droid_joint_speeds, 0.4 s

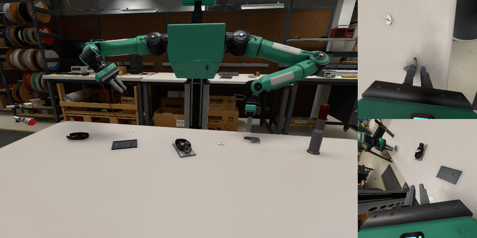R joints 34 85 -42 119 -56 64 -32, 434 -323 1008, 0 71 -71, 79 -43 -43, 12. L joints 37 73 -78 137 -142 68 146, 359 301 812, 24 -3 -97, -94 26 -24, 18. Torso joints 666. Base. Camera 1291 103 1170, -93 -16 -33, -17 99 0

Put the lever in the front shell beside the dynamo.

[0.00, 0.00, 0.00, 0.00, 0.00, 0.00, 0.00, 0.89, -0.01, 0.03, 0.00, -0.05, 0.02, -0.06, -0.05, 0.84, 0.000, 0.000, 0.000, 0.000]
